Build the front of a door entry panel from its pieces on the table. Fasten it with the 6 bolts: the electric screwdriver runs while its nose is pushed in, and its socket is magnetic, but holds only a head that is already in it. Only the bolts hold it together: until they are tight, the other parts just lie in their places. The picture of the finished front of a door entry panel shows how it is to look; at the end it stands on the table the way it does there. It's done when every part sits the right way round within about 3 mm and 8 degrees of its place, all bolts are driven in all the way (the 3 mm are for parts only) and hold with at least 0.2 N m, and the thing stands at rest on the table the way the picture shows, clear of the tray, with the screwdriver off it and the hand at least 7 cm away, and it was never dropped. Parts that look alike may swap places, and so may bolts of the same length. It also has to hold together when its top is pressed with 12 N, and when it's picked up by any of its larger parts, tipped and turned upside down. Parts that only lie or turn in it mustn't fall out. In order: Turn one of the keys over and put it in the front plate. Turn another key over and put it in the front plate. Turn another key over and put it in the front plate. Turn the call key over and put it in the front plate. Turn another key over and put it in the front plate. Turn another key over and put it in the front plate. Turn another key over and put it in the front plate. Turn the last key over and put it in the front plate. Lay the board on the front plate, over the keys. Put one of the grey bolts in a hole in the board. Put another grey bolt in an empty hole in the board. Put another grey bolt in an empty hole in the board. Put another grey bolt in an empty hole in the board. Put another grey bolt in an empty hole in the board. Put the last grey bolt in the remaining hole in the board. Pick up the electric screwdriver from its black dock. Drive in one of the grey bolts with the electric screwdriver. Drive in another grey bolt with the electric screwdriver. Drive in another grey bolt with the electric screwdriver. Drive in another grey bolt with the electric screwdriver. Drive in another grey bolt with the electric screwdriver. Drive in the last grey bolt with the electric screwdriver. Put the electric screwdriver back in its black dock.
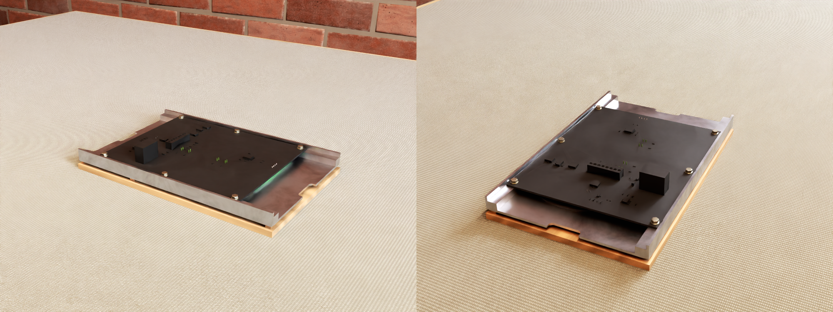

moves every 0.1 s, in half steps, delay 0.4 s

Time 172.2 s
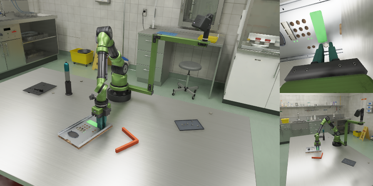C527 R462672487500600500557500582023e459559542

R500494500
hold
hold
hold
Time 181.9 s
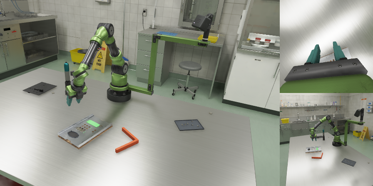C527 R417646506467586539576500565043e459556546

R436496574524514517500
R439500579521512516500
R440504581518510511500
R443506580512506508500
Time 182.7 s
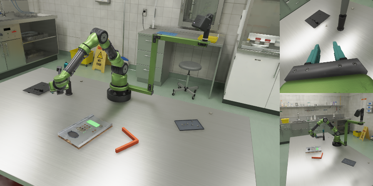C527 R387644536460558571587500549043e451562541

R452526584500500500500e464504525
R456528585
R460532586
R465536584
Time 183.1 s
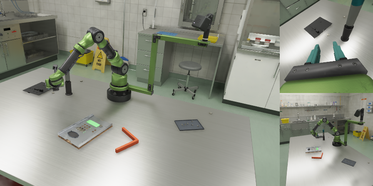C527 R375648555460556573588500548043e445563545

R474540574
R481542555
R487544534
R493538517
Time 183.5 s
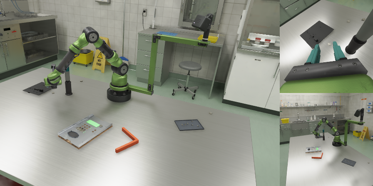C527 R366655574460556573588500548043e437565550

R496526505
R500516500
hold
R500502500
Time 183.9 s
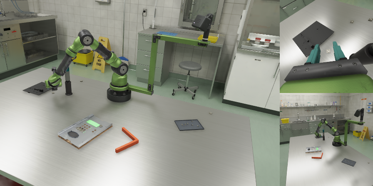C527 R363664582460556573588500548043e431570550

hold
hold
hold
hold
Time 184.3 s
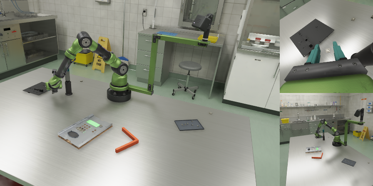C527 R363667582460556573588500548043e430571549

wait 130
R500502500500500500496
R500508500
R500516500
R501522498500500500496
R501522498
R500520500500500500496
R500514500
R500508500500500500496
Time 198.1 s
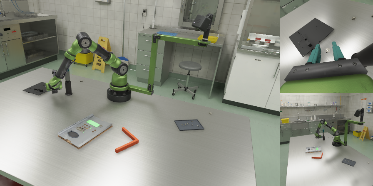C527 R363669582460556573588500548035e428573548

R500504500
R502504501500500500497
hold
hold
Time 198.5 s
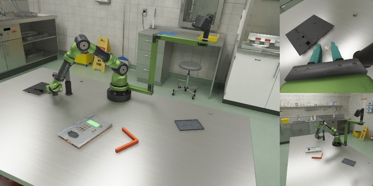C527 R363673582460556573588500548028e427575547

hold
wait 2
R500500500
hold
hold
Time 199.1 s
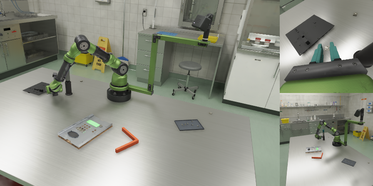C527 R363673582460556573588500548025e427575547

R499500502500500500497
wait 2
R500500500500500500497
hold
R500500500500500500497
hold
R500500500500500500497
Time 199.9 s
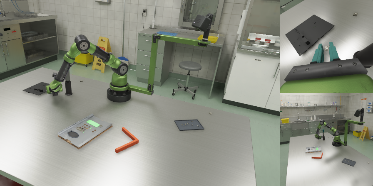C527 R363673582460556573588500548018e427575547

hold
hold
R500498500500500500496
R500492500500500500508
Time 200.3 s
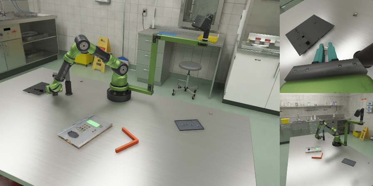C527 R363673582460556573588500548015e427575547

R500484500
R500480500
R500480500
R500488500
hold
R500500500
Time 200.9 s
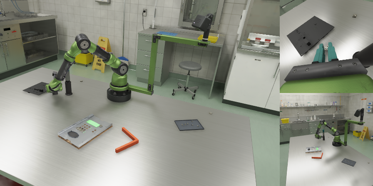C527 R363670582460556573588500548015e429573548

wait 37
R502496499
R505486495497500497500
R510476486493500496500
R524464467486500492500
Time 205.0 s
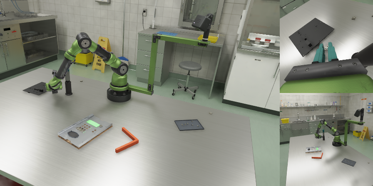C527 R363668582460556573588500548015e429572548

R537456450478500488500
R546454438471500484500
R552460431468502481500
R556468426466502480500
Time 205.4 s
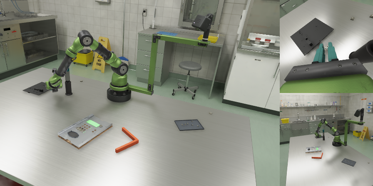C527 R366663579462561569587500548015e433566551

R558476423464500480500
R560484419462500479500
R560490417463500477500
R560498417463500477500
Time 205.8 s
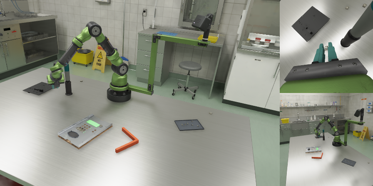C527 R377654564471580553588500548015e444556560

R563504416460500479500
R562510417460502479500
R562514417463502477500
R560522417463500477500
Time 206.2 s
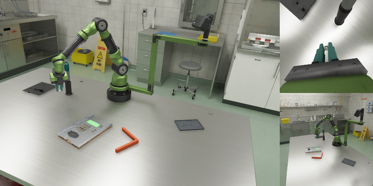C527 R390652546485595528587500549015e450551566

R560530417462500479500
R560538419464500480500e472510505
R557542422465500482500
R553548427467500483500
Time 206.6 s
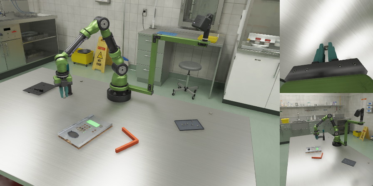C527 R403655528501600500588499548015e450550568

R547552436471500484500
R533550455478502488500
R520542472
R509532490502500501500
